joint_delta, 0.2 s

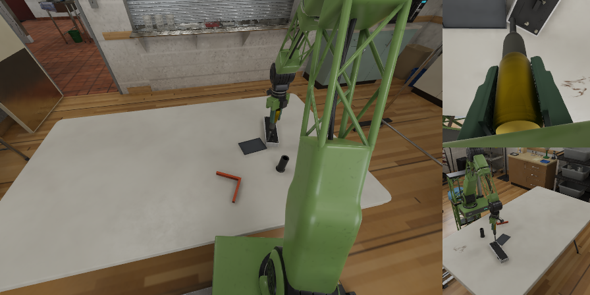R joints 3 30 115 -8 42 -34, 719 -61 190, -12 -8 -99, 60 -80 0, 34. Torso joints 587. Base. Head 2 48. Camera 19 197 747, 67 2 -74, 3 -100 0

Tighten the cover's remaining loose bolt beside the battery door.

R500500502498496502491 B500500500
